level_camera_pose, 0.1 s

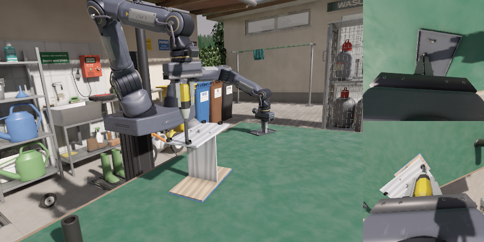R 1 108 721, -1 100 0, -89 -1 -45, 33. L 480 420 1390, 3 100 2, -49 0 87, 2. Base. Camera 436, -2 23 97, 100 7 0
R500527430499600500411499455033 L620605597503600502451500587002 B500500500

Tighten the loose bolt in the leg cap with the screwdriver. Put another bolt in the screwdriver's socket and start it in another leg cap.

R500528430499600500411499455000 L620601597503600501451500587000
